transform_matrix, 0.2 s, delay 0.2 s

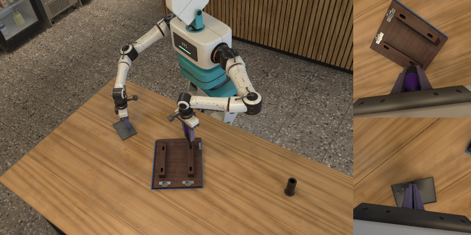R 548 -85 15, 0 0 -100, 44 90 0, 2. L 382 306 139, -1 0 -100, 4 -100 -1, 31. Base. Camera 974 1223 1479, -34 -59 -74, -80 59 -10
right matrix: -0.899 0.437 0.002 0.548 0.437 0.899 0.001 -0.085 -0.001 0.002 -1.000 0.015; gripper: 0.002
left matrix: 0.999 0.044 -0.009 0.382 0.044 -0.999 0.005 0.306 -0.009 -0.005 -1.000 0.139; gripper: 0.031
base: 0.000 0.000 0.000

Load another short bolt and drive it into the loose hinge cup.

right matrix: -0.899 0.438 0.000 0.549 0.438 0.899 -0.001 -0.085 0.000 -0.001 -1.000 0.023; gripper: 0.001
left matrix: 0.999 0.043 -0.002 0.383 0.043 -0.999 0.003 0.307 -0.002 -0.003 -1.000 0.141; gripper: 0.024
